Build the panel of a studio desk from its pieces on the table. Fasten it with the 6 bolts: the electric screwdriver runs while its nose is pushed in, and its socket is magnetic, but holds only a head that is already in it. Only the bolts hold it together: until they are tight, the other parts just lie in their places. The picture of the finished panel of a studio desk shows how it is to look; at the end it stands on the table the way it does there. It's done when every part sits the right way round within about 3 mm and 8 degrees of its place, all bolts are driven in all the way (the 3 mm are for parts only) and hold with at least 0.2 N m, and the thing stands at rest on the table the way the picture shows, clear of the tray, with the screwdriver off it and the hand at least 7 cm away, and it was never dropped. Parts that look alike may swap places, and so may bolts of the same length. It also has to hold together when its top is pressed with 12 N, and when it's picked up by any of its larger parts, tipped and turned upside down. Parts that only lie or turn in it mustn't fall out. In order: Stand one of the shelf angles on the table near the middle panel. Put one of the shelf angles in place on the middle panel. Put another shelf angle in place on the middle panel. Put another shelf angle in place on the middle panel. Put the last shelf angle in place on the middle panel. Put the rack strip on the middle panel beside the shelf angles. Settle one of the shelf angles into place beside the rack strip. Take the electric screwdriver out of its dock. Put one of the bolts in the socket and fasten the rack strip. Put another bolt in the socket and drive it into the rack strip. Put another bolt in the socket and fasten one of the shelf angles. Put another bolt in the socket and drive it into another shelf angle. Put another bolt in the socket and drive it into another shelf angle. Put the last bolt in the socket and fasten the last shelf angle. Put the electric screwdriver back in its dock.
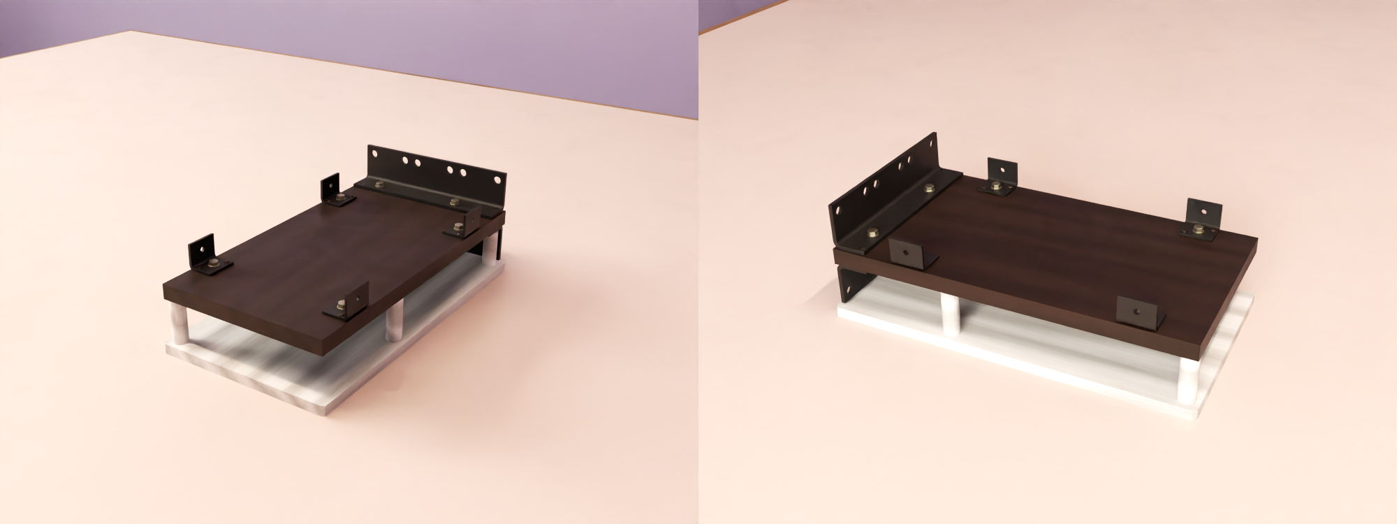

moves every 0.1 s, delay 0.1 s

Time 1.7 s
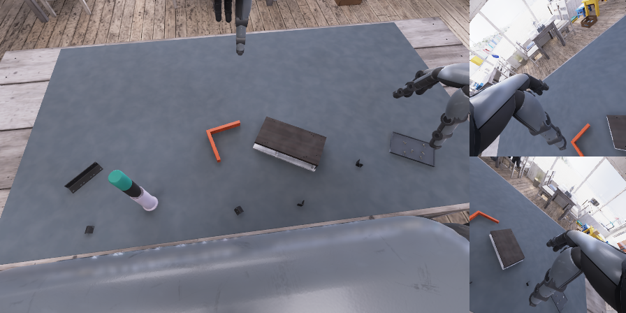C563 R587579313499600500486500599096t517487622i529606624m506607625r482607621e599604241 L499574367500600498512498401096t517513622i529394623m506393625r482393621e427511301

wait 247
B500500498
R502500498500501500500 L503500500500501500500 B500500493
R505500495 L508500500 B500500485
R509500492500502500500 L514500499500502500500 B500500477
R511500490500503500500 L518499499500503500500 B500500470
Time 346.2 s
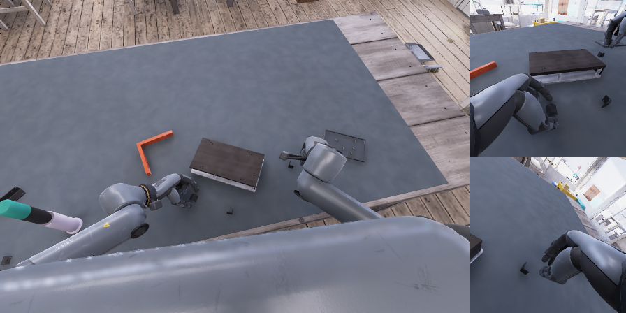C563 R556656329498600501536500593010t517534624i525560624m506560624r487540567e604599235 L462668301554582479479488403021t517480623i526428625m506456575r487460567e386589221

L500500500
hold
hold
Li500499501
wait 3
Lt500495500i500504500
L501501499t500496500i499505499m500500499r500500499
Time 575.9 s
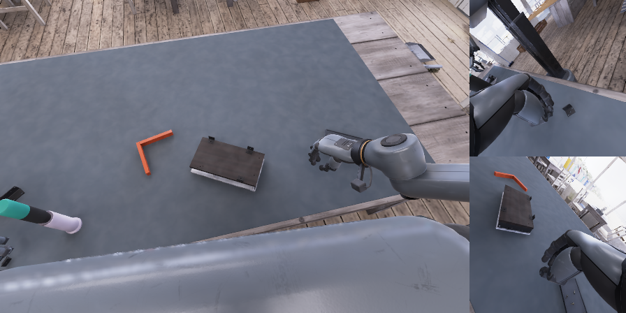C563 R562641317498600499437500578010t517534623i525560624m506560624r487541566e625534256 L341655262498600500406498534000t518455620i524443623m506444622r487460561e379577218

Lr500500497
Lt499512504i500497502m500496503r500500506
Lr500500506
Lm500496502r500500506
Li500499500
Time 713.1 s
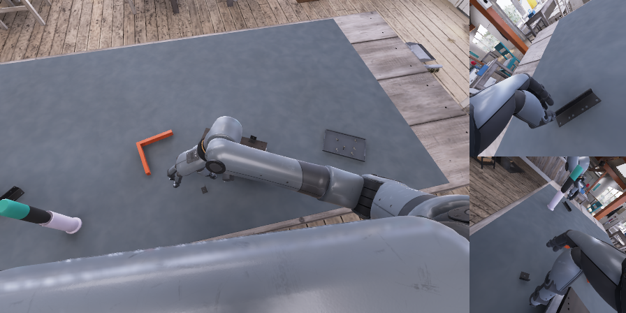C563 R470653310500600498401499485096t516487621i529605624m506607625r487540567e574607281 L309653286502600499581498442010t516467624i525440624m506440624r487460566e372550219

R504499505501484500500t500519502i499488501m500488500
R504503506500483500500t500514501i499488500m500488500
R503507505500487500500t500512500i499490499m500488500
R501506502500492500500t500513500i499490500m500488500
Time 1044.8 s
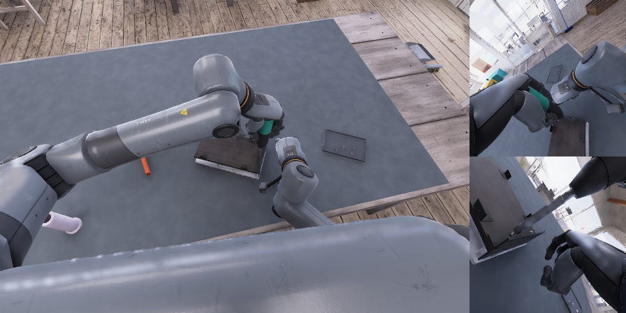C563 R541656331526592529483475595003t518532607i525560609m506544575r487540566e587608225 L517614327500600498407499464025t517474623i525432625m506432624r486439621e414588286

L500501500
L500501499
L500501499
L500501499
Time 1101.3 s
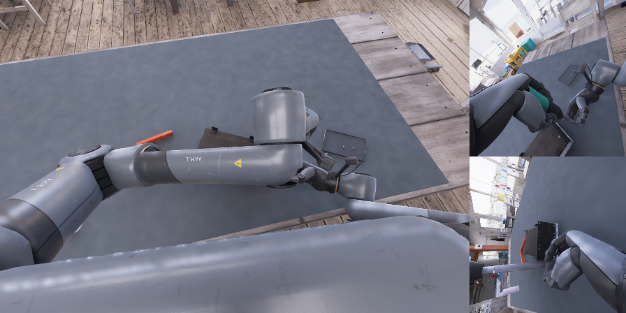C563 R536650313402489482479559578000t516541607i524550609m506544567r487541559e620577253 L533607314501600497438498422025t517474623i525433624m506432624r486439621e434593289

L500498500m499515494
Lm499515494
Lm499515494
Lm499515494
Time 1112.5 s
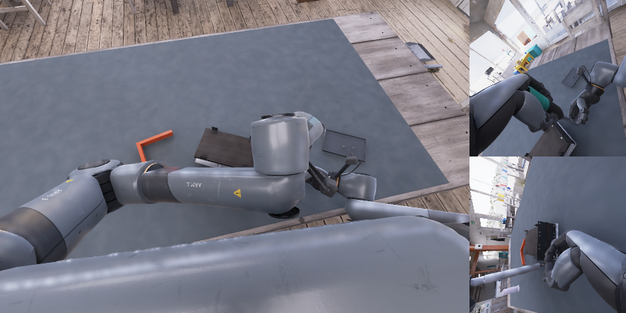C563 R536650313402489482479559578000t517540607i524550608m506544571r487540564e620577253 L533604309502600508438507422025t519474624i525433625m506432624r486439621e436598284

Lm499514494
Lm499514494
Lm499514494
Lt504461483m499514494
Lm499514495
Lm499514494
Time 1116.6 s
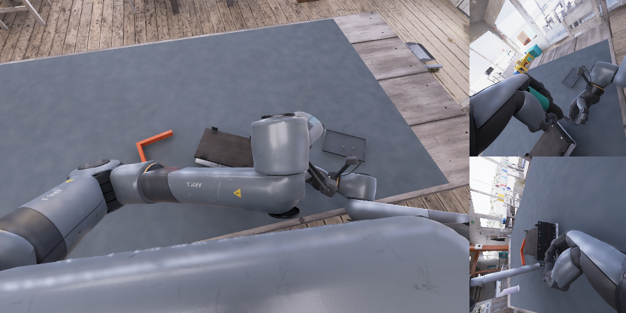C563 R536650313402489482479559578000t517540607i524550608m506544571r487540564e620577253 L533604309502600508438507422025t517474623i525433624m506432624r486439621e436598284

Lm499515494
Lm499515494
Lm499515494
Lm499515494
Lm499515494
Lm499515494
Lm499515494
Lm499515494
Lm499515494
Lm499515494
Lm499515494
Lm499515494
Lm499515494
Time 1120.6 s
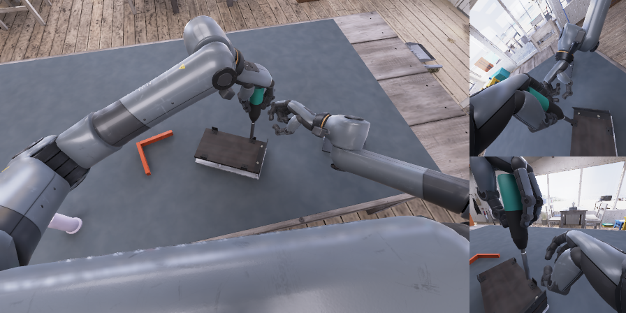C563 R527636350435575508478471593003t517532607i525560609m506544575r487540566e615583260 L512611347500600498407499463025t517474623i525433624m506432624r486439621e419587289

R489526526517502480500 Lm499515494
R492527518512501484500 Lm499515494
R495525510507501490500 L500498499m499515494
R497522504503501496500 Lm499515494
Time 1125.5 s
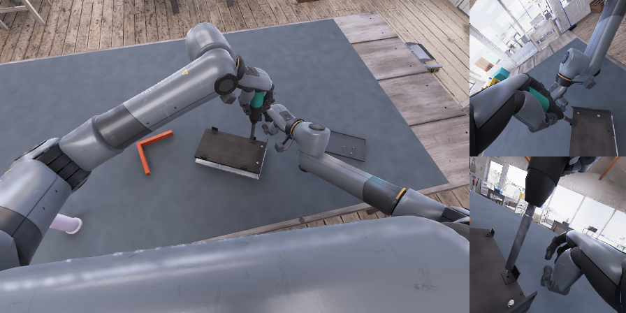C563 R524654362459587529470458585003t517532607i525560609m506544575r487540566e602599261 L513613347500600498407499463025t517474623i525433624m506432624r486439621e419587289

Lm499515494
Lm499515494
L500500500m499515494
L501502501m499515494
L501503501m499515494
L501503501m499515494
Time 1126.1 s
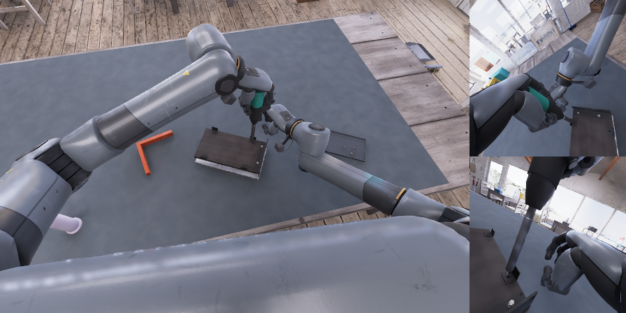C563 R524654362459587529470458585003t517532607i525560609m506544575r487540566e602599261 L513614348500600498407499463025t517474623i525433624m506432624r486439621e420588289

L500502500m499515494
L500501500m499515494
L500501500m499515494
L500501499m499515494
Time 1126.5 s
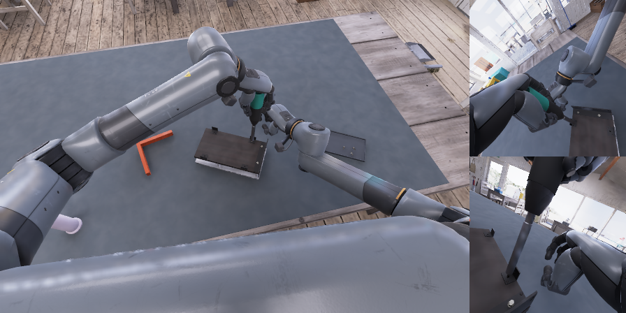C563 R524654362459587529470458585003t517532607i525560609m506544575r487540566e602599261 L513615348500600498407499463025t517474623i525433624m506432624r486439621e420588289

L500501499m499515494
Lm499515494
L500500500m499515494
L500501499m499515494
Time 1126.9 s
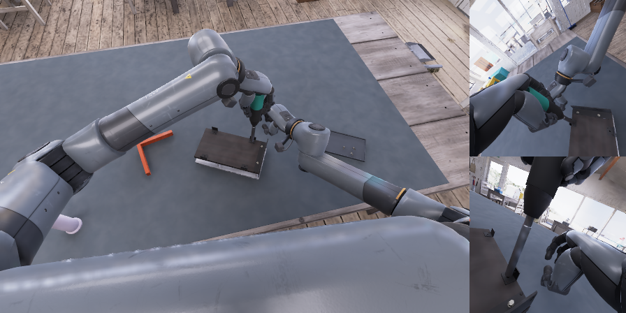C563 R524654362459587529470458585003t517532607i525560609m506544575r487540566e602599261 L513616348500600498407499463025t517474623i525433624m506432624r486439621e420588288

L500501499m499515494
L499501499m499515494
L499502500m499515494
L500499500m499515494
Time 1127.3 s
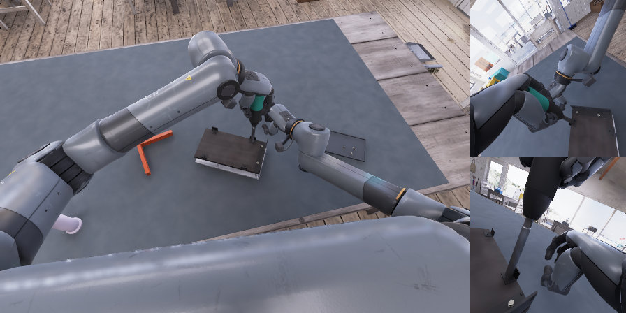C563 R524654362459587529470458585003t517532607i525560609m506544575r487540566e602599261 L513616348500600498407500463025t517474623i525433624m506432624r486439621e420589288

Lm499515494
Lm499515494
Lm499515494
Lm499515494
Lm499515494
Lm499515494
Lm499515494
Lm499515494
Lm499515494
Lm499515494
Lm499515494
R500497500 Lm499515494
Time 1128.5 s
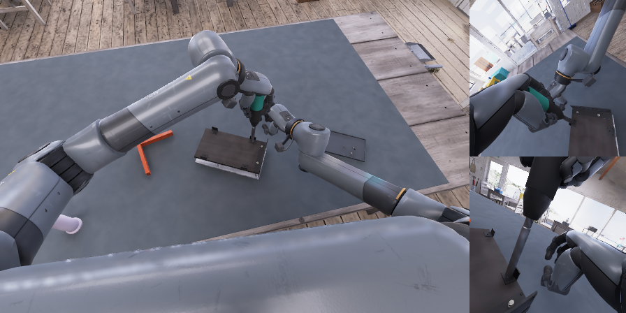C563 R524654362459587529470458585003t517532607i525560609m506544575r487540566e602599261 L513616348500600498407499463025t517474623i525433624m506432624r486439621e420589288

R501487499498501503500 Lm499515494
R501478496495503507500t500497500i500503500 Lm499515494
R501477491491506513500t500492500i501508500 Lm499515494
R501479486487508519500t500487501i501513500 Lm499515494
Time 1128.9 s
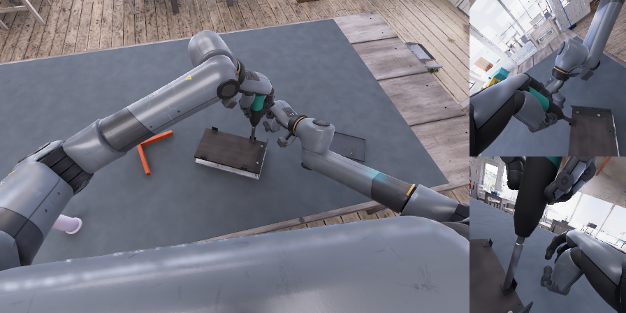C563 R524646360451584524479461590007t517530607i525563609m506544575r487540566e607595261 L513616348500600498407499463025t517474623i525433624m506432624r486439621e420589288

R501480485485509522500t500488501i501514500 L499499499m499515494
R501481486485509522500t500490502 Lm499515494
R501481486485509522500t500495500 Lm499515494
R501481486485510522500 L500499500m499515494
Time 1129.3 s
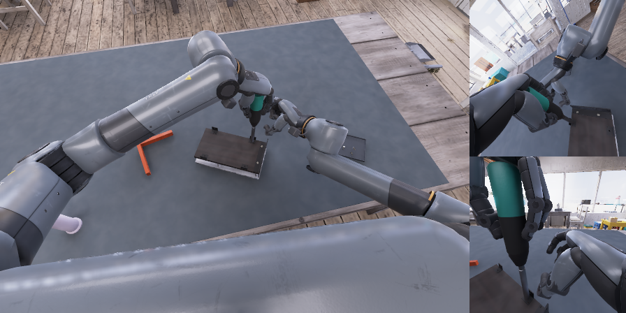C563 R524637353428568515502480598027t517516609i527577609m506544575r487540566e611591254 L513616348500600498407499463025t517474623i525433624m506432624r486439621e420589288

R500481486485510522500 Lm499515494
R499482485485509522500 Lm499515494
R498483485485509522500 Lm499515494
R495485486487509520500 Lm499515494
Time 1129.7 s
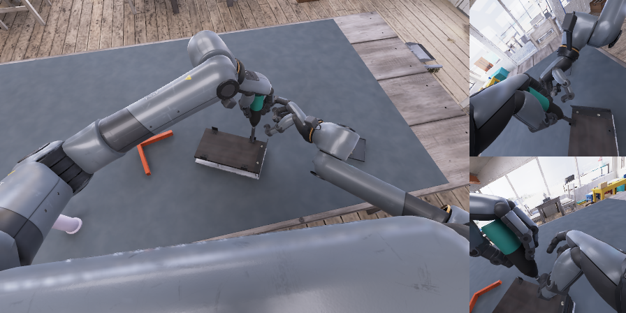C563 R523628347411544514519507598028t517516608i527577609m506544575r487540566e612591246 L513616348500600498407499463025t517474623i525433624m506432624r486439621e420589288

R488493492491506513500 Lm499515494
R481501498496502507500e489513501 Lm499515494
R480505502 Lm499515494
R483505502 Lm499515494
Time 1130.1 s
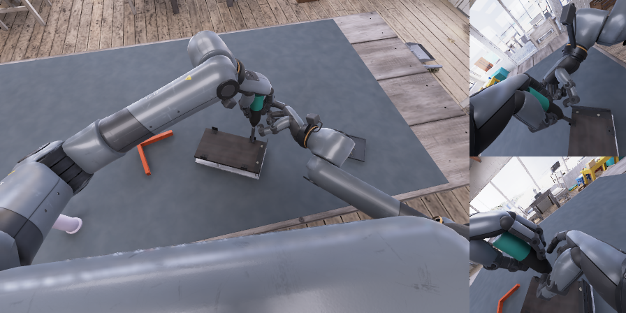C563 R517627346407533515522518596028t517516608i527577609m506544575r487540566e608596244 L513616348500600498407499463025t517474623i525433624m506432624r486439621e420589288

R490503501500500500500 Lm499515494
Lm499515494
Lm499515494
Lm499515494
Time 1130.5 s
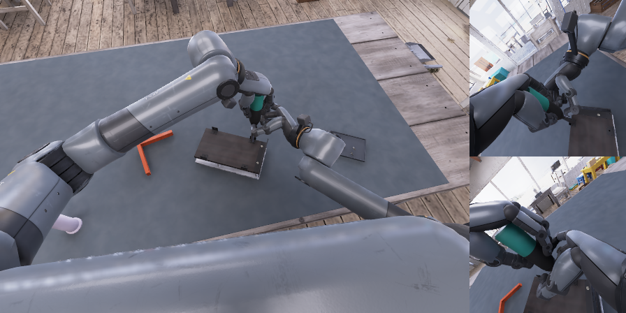C563 R514627346407532516522518596028t517516608i527577609m506544575r487540566e605598245 L513616348500600498407499463025t517474623i525433624m506432624r486439621e420589288

Rt500502500i500498500 Lm499515494
Rt500506500i499495500 Lm499515494
Lm499515494
Ri499495500 Lm499515494
Ri499495500 Lm499515494
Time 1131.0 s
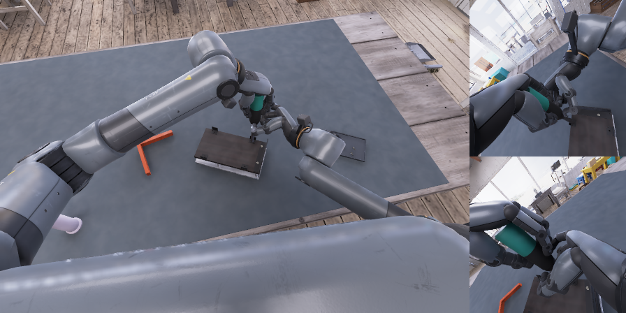C563 R514627346407533515522518596021t517521608i526573609m506544575r487540566e606598245 L513616348500600498407499463025t517474623i525433624m506432624r486439621e420589288

Ri499495500 Lm499515494
Rt500502500i500499500 Lm499515494
Rt500503499 Lm499515494
Rt500504499 Lt505461483m499515494
R500500499t501505498i500491497m500500499r500500499 Lm499515494
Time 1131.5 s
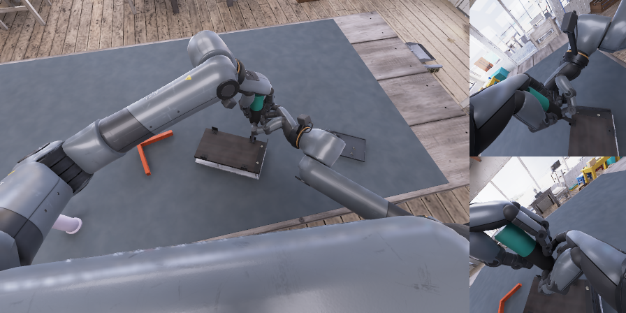C563 R514627346407533515522518596016t517524608i526570610m506544575r487540566e606598245 L513616348500600498407499463025t518474623i525433624m506432624r486439621e420589288

R500501499t502514495i499482492m500500497r500500497 Lm499515494
Rt503522491i498476486 Lm499515494
R500501499t503522491m500500497r500500497 Lm499515494
Rt503523491i498477487m500500497r500500497 Lm499515494
Rm500500497 Lm499515494
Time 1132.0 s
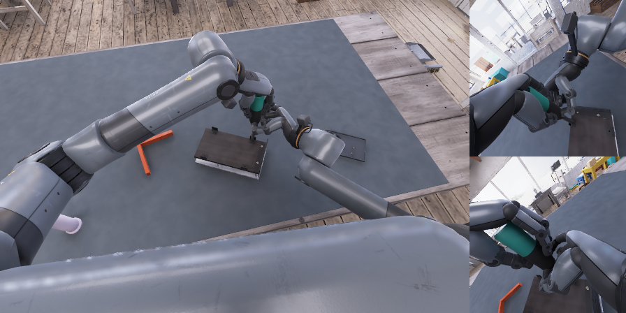C563 R514628346407533515522518596013t517526607i526567609m506544571r487541563e605598245 L513616347500600498407499463025t518474623i525433625m506432624r486439621e420589288

Rm500500497r500500497 Lm499515494
Rt504522490m500500497 Lm499515494
Rm500500497r500501497 Lm499515494
Ri498476486m500500497 Lm499515494
Rm500500497r500501498 Lm499515494
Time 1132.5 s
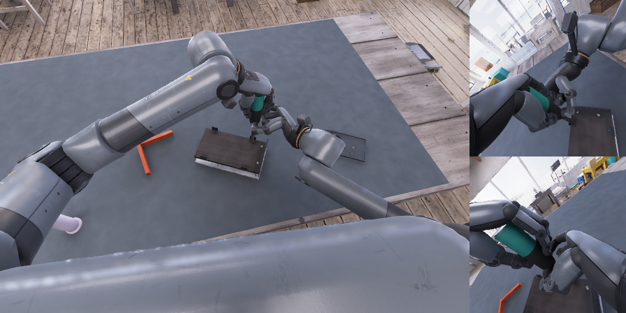C563 R514628346407533515522518596012t517527607i526567609m506544567r487541559e605598245 L513616348500600498407500463025t518474623i525433625m506432624r486439621e420589288

Rm500501498r500501498 Lm499515494
Rm500501498 Lm499515494
Rr500501499 Lm499515494
Re480517482 Lm499515494
L500501500m499515494
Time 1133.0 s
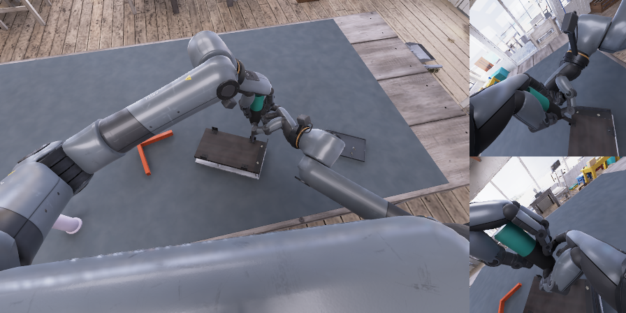C563 R514628346407533516522518596013t517526607i526567609m506545563r486543556e602601242 L513616348500600498407499463025t518474623i525433625m506432624r486439621e420589288

L499503499m499515494
L500506500m499515494
L500507501m499515494
L499507501t504461483m499514494
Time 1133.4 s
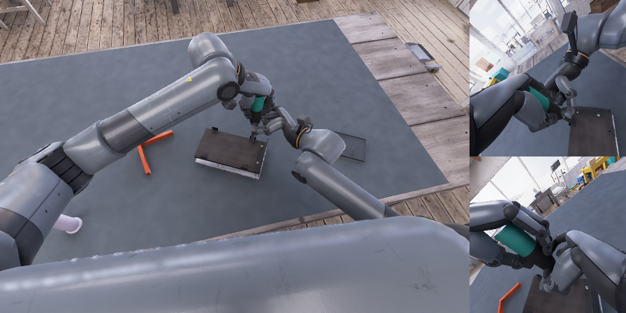C563 R514628346407533515522518596013t516527607i526567609m506545563r486543556e601602240 L513617348501600499407500463025t518474623i525433624m506432624r486439621e420589288

L499507500m499514494
R499499500 L499507500m499514494
L499508501m499514494
R500499501 L499508501m499514494
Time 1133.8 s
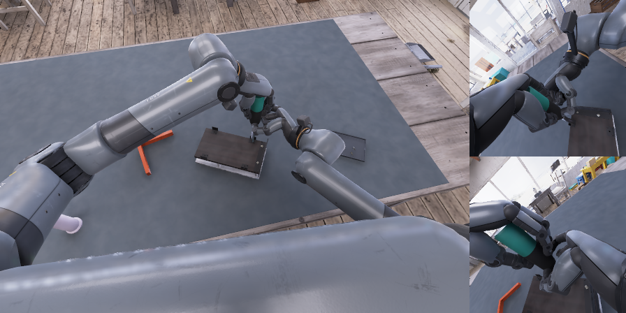C563 R514629346407533515522518596013t516527607i526567609m506545563r486543556e601602241 L513617348501600499407500463025t518474623i525433624m506432624r486439621e420589288

R500499500 Lm499514494
L499508500m499514494
Lm499514494
R499499500 L498508501m499514495
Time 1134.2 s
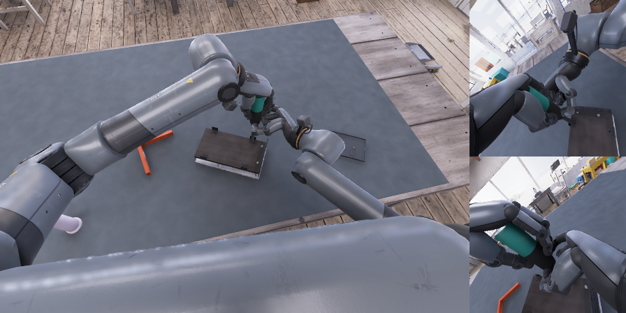C563 R514629346407533515522518596013t516527607i526567609m506545563r486543556e601602241 L514618348500600499407500463025t518474623i525433624m506432624r486439621e420589288

Lm499514495
L499508501m499514495
L499509500m499514494
R500499500 Lm499514494
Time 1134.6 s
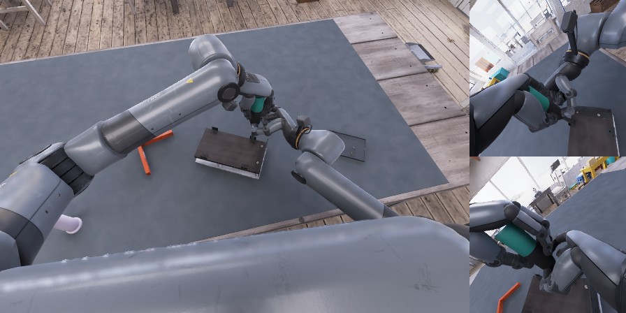C563 R514629346407533515522518596013t516527607i526567609m506545563r486543556e600602241 L514618348501600499407500463025t518474623i525433624m506432624r486439621e420589288

Lm499514494
Lt503461483m499514495
R499499501 Lm499514495
Lm499514495
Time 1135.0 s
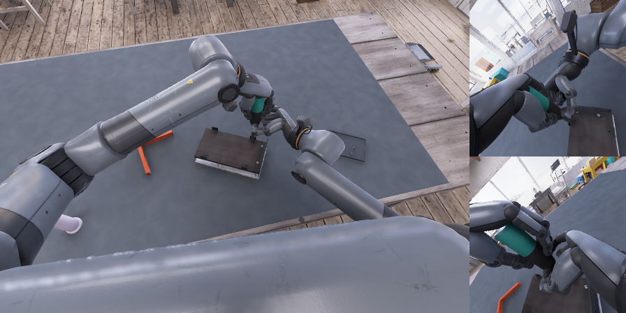C563 R514629346407533515522518596013t516527607i526567609m506545563r486543556e600602241 L514618348500600499407500463025t518474623i525433624m506432624r486439621e420589288

Ri498476485 Lm499514494
R500499500 Lm499514494
Lm499514494
R499500500 L498508501m499514495
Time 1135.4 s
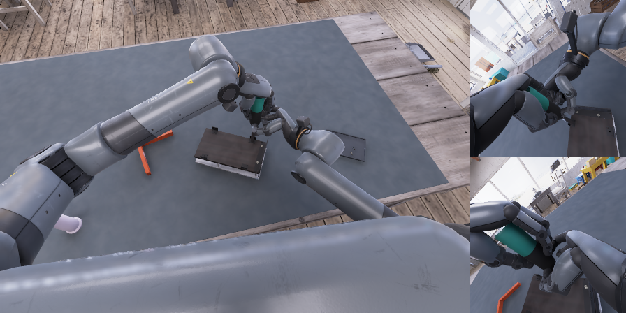C563 R514629346407533516522518596013t516527607i526567609m506545563r486543556e600602240 L514618348501600499407500463025t517474623i525433624m506432624r486439621e420589288

Lm499514495
R500499500500500500500 Lm499514495
Rt505521491 Lm499514495
R500500500 Lm499514494
